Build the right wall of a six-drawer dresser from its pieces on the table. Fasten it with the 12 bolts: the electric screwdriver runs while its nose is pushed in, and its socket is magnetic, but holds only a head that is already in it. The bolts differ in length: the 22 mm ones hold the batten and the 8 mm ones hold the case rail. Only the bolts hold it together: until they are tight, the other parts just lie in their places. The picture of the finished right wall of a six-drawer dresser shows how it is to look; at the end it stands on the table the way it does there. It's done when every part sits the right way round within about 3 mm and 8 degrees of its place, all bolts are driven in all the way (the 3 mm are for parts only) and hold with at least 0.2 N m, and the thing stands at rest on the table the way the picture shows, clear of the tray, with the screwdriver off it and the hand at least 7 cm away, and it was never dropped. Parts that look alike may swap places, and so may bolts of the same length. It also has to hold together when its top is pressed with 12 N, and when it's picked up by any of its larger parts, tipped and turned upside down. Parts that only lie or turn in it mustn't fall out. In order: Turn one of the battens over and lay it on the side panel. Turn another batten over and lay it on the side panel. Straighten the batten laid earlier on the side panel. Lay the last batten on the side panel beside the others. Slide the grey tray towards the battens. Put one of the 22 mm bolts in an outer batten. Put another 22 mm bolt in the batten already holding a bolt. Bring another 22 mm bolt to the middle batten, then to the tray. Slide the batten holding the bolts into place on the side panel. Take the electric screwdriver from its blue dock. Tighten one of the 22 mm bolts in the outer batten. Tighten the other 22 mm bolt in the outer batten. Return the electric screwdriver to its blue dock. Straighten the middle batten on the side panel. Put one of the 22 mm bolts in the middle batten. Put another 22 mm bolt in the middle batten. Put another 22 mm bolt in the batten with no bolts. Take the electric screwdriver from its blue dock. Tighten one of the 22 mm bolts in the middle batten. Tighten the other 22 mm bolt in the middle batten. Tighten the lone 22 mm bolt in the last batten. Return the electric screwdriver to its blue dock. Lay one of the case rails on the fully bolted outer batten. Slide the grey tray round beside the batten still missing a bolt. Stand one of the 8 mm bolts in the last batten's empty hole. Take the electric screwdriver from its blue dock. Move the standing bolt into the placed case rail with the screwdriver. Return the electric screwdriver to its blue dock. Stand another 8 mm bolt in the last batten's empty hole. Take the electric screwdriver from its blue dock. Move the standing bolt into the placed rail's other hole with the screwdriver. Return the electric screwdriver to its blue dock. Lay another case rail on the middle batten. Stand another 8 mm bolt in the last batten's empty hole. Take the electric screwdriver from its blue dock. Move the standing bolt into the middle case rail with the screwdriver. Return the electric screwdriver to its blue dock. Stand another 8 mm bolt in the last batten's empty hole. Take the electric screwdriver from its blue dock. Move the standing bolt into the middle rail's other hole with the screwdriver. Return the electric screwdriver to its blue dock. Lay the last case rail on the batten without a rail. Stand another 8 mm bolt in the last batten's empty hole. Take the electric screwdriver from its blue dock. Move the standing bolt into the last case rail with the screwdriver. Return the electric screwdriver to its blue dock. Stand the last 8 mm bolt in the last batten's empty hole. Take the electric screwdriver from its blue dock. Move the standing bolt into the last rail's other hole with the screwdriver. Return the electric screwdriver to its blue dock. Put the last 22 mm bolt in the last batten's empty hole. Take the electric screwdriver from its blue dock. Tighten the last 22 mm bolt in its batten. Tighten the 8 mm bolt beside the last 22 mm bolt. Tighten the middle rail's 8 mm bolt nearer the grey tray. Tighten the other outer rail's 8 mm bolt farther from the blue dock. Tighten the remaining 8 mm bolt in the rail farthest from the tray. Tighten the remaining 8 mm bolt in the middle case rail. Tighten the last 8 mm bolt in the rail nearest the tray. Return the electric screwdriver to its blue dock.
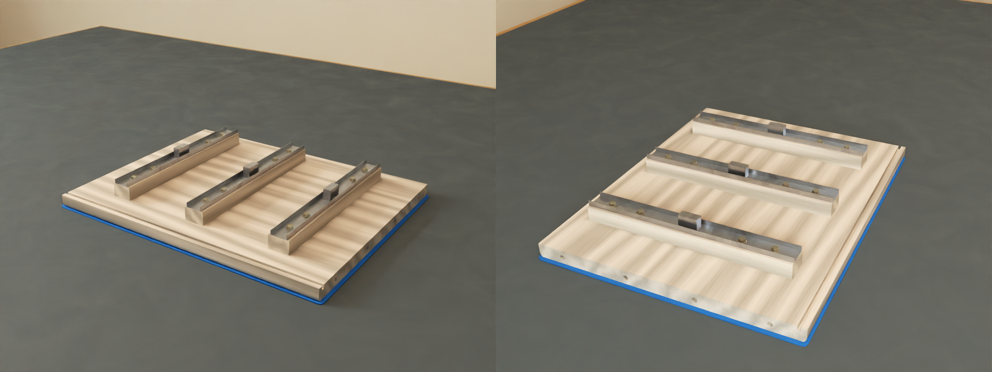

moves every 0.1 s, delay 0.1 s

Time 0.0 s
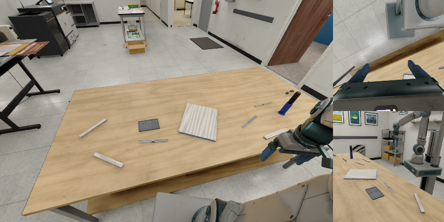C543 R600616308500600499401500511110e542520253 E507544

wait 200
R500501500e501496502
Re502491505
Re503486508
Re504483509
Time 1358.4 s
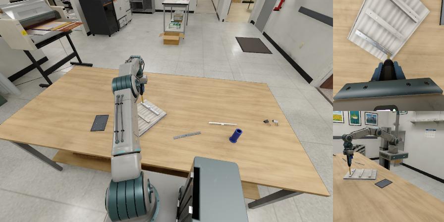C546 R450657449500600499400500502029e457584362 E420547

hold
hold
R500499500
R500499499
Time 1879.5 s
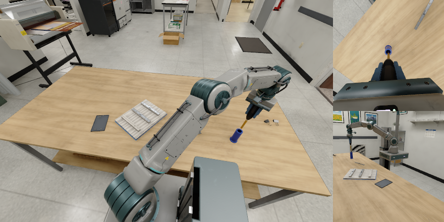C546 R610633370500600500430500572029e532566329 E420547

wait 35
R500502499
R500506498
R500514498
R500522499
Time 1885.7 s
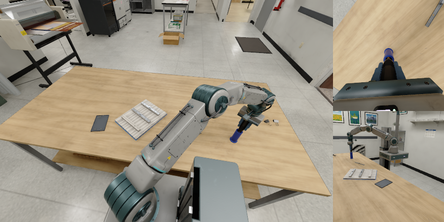C546 R610661369500600500430500572029e534575333 E420547

R499505500
R499504500
R500504500
R500504500
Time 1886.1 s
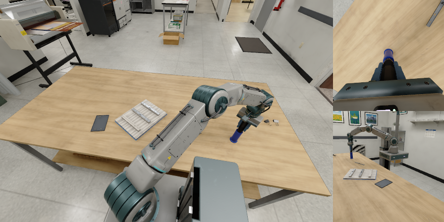C546 R609663369500600500430500572029e534575333 E420547

R500503500
hold
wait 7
R499500499500500501533
hold
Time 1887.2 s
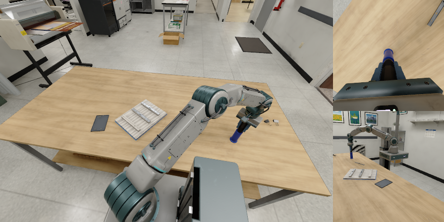C546 R610664369500600500430500572029e535576333 E420547

hold
hold
hold
hold
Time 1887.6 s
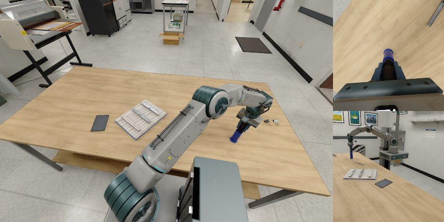C546 R610664369500600500430500572030e535576333 E420547

hold
R500500500
hold
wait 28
R500497500
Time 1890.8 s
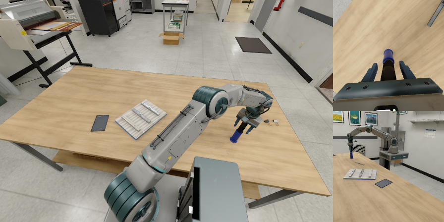C546 R610664369499600500430500572062e535576333 E420547

R500491500
R500481500
R501471500
R501462500
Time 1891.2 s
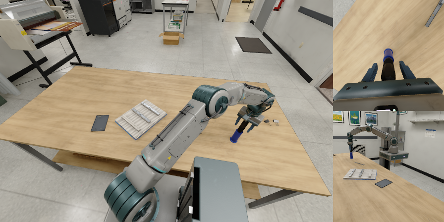C546 R610657369499600500430500572062e534573332 E420547

R500456500
R496456501500501500500
R489461502500502500500
R479470504500504500500
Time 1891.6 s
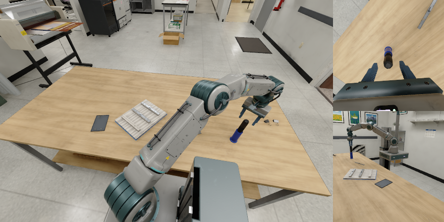C546 R609642370499600500431500572062e532568331 E420547

R466478505500507500500
R456485506500509500500
R449489506500511500500
R446492507499511501483
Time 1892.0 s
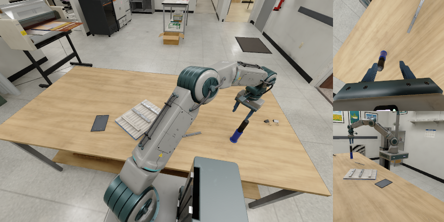C546 R592633372500600500440500580062e517553331 E420547

R445494509499511501500
R448501510500510500500
R452511508500510500500
R456524506500509501500
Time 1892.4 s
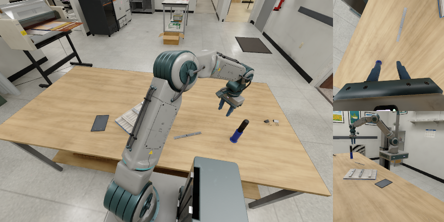C546 R571634375500600500453500588045e502544330 E420547

R460535506500508501500
R463542505500507500500
R465544504500507500500
R466545505500507500500
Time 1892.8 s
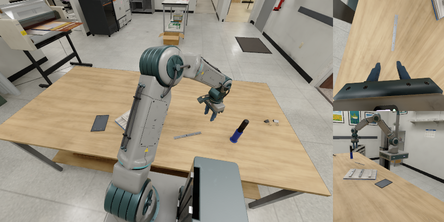C546 R555650377499600500463500593045e495544334 E420547

R467545505500507500500
R467545506500507500500
R469545505500507500500
R473543504500506500500
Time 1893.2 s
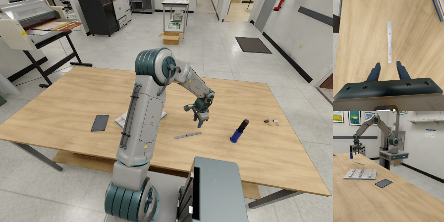C546 R544666379499600500471500596045e491548339 E420547

R479538503500504500500
R487529502
R493519501500501501500
R498510499
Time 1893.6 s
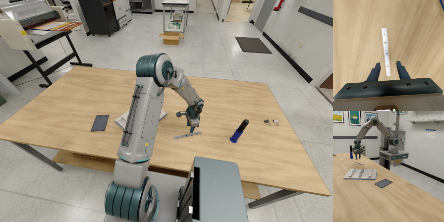C546 R536681380499600499476500597045e490555346 E420547

R500504499
hold
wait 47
R499502499
R499505498500500499483
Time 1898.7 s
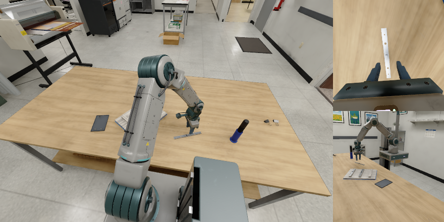C546 R536682380499600499477500597045e491556346 E420547

R499509497
R498513496
R498517495
R498518496
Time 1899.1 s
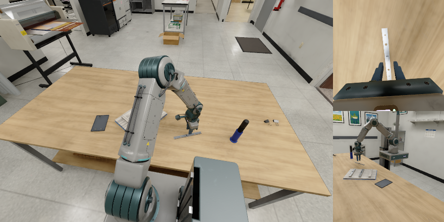C546 R535685379499600499476500597028e491557347 E420547

R498516498
R499513499
R500510500
R501506500
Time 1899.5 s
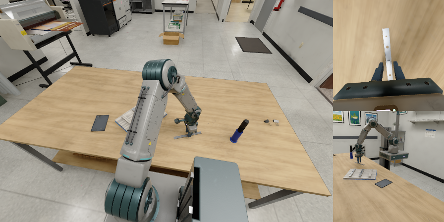C546 R535692377499600499477501597028e494561349 E420547

R500503500
hold
hold
R500500500
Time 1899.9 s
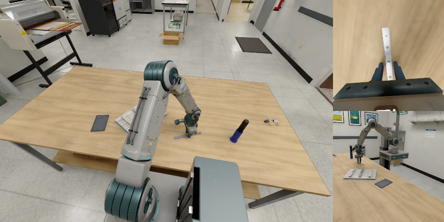C546 R535694377499600499477500597028e494562350 E420547

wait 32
R500500500500501500472
hold
hold
hold
hold
hold
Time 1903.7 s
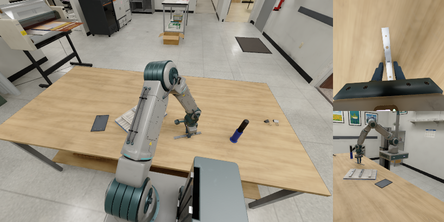C546 R535694377499600499477500597028e494562350 E420547

hold
hold
hold
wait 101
R500497500
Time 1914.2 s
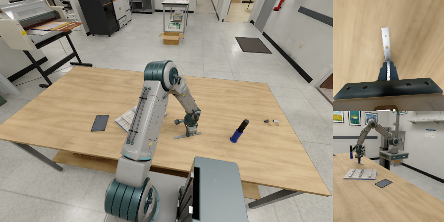C546 R535694377499600499477500597006e494562350 E420547

R499494500
R499489500
R499483500
R493480501500501500500
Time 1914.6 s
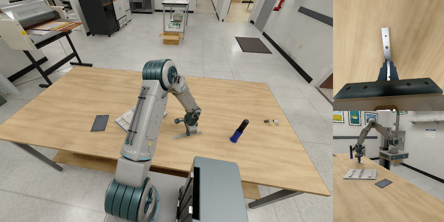C546 R534690378500600500477500597006e492559348 E420547

R485481501500504500500
R472486503500507500500
R461490505500510500500
R453494508500512500500
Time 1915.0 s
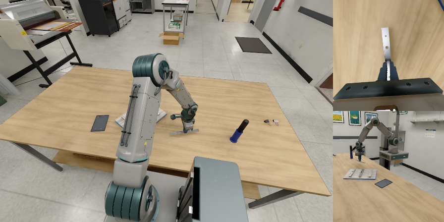C546 R524683379499600500486500599006e483554346 E420547

R450496511500514500500
R448497512500514500500
R446498510500514500500
R446498509500514500500
